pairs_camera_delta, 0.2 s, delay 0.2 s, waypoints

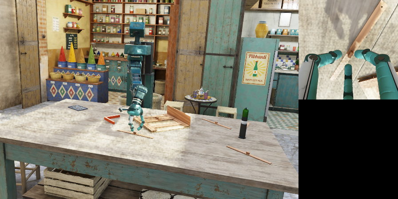R -94 182 1630, -5 97 23, 43 -18 88, 33, tips 0 -25 152, 21 12 152, -21 12 153. Base. Camera 605, 5 -97 -23

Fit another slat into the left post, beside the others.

position x=-1 y=+7 z=+2 grip=+1 thumb thumb_x=+0 thumb_y=+0 thumb_z=+1 index index_x=+0 index_y=+0 index_z=+0 middle middle_x=+0 middle_y=+0 middle_z=+0 | base forward=+0 left=+0 turn_left=+0.0
